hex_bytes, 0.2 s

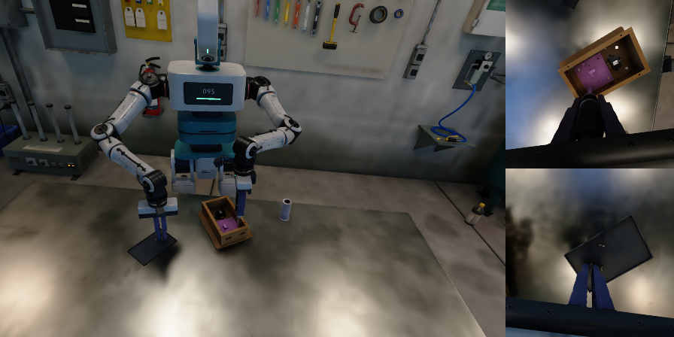R -269 840 747, 0 100 0, -97 0 -24, 8. L 18 705 780, 1 100 0, -13 0 99, 34. Base. Camera 855, 5 56 83, 100 -9 0

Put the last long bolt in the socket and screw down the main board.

800800800800800800FFC800800800800800800CF8800800800
